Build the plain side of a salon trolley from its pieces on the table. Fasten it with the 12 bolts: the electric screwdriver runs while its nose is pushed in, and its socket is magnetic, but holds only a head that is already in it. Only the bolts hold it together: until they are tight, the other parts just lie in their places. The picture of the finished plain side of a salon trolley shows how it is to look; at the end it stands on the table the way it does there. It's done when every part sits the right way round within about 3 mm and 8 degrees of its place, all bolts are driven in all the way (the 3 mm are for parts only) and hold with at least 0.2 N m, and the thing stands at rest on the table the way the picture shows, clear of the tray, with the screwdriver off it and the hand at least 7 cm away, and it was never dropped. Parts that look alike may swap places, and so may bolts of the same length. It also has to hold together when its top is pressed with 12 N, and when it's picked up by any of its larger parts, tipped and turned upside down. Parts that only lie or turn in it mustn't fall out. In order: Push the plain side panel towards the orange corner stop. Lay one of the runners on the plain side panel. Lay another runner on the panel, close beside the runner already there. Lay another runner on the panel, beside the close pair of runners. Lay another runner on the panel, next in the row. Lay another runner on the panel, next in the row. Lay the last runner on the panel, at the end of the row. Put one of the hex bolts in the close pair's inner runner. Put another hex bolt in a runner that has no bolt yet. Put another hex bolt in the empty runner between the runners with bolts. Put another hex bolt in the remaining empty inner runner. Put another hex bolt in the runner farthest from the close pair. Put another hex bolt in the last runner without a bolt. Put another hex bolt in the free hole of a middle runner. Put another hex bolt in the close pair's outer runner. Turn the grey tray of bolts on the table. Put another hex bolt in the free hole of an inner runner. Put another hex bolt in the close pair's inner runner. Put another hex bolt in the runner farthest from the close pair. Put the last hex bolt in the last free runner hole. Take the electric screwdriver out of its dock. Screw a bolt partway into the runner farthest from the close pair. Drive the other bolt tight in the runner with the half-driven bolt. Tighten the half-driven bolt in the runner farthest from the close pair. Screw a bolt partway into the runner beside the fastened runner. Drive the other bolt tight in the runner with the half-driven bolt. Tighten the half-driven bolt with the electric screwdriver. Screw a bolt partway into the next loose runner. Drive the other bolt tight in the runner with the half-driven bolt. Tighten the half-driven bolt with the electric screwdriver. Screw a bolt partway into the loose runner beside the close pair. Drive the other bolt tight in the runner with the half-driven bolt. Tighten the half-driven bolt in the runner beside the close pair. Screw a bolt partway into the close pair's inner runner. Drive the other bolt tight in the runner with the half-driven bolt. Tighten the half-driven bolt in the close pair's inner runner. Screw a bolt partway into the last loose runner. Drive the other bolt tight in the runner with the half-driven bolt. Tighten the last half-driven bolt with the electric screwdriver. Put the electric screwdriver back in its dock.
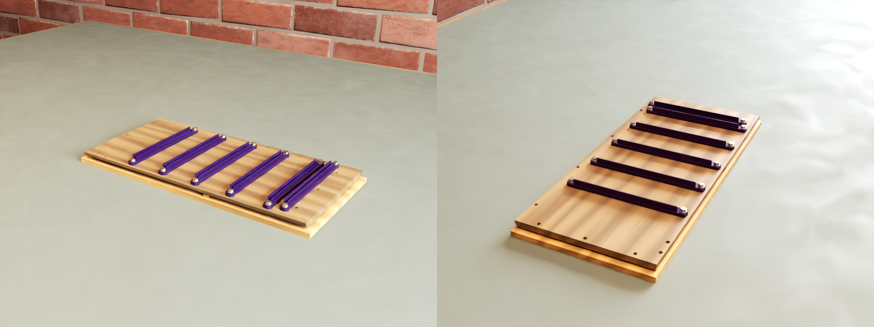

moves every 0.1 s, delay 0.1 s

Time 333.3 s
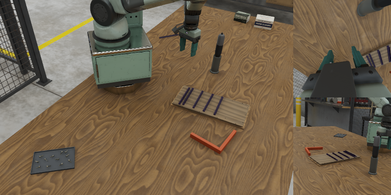C539 R550673549501600499565499424060e537568484

R490498547501506500500
R490499546500506501500
R490499548500506500500
R490499548500506500500e510508542
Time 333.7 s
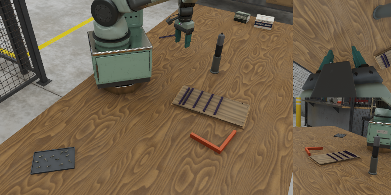C539 R546672570500600499557499418060e544569501

R489500548501506500500
R489501546501505500500
R489500547500505500500e502509543
R488501548500505500500
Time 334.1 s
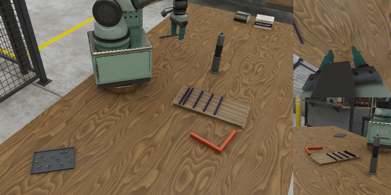C539 R541672590500600500549499413060e547573520

R488502546500505500500
R487502546501504500500e496510542
R485502545501504500500
R484503544500504500500e492512540
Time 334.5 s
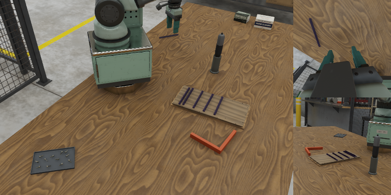C539 R536673611500600499543499410060e547577539

R482504545500504499500
R482506542500504499500
R483506539501503500500e488514534
R486507532e492520526
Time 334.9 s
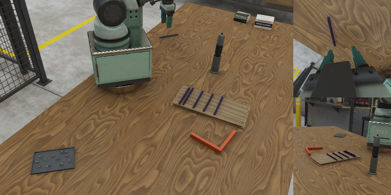C539 R529674630501600499537499407060e542582557

R490506522e496520516
R494506512
R498504505
hold
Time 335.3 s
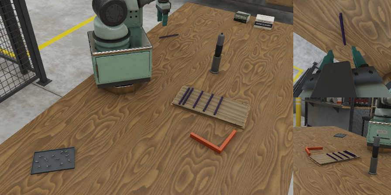C539 R524677640500600500536500407060e539589566

hold
hold
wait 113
Re501504499
Re504512497
